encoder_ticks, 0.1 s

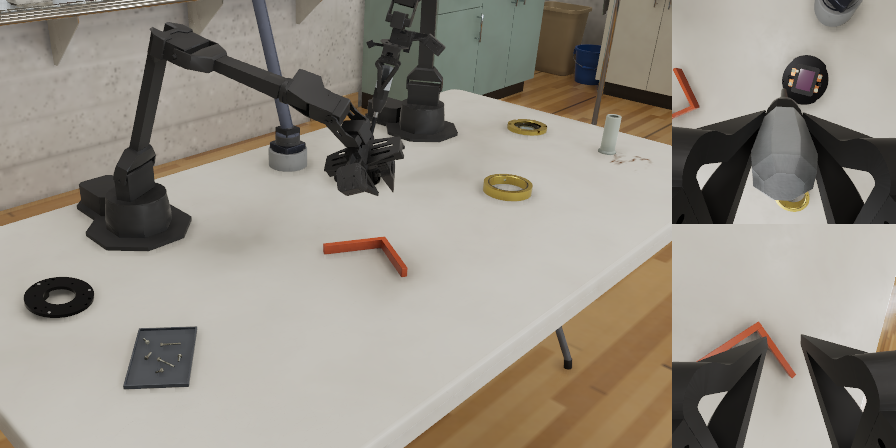R joints 25 19 86 30 58 69, 485 -180 143, 11 52 -85, 82 44 38, 30. L joints 60 7 79 10 85 -84, 240 82 243, -8 -23 -97, -59 79 -14, 33. Camera 1310 -1138 703, -63 63 -45, 70 71 2
2330,2260,3031,2387,2709,2839,30,2732,2124,2949,2167,3011,1093,33

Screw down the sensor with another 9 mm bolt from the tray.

2279,2269,3021,2359,2730,2726,31,2793,2124,2937,2113,3073,1102,29
